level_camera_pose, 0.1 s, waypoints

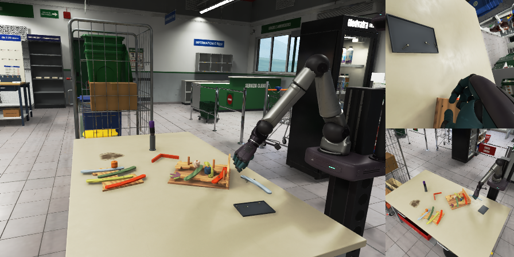R 249 473 1222, -19 92 34, -65 14 -75, 5, tips 17 33 106, 18 61 108, 6 44 74, -10 40 66, -21 39 59. Base. Camera 573, 1 22 98, 100 -3 0
R562618555481592534435514425005t500500500i500500500m500500500r500500500l500500500 B500500500

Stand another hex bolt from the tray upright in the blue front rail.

R561618552489593534422513439004t500501500i499500500r500500498 B500501500
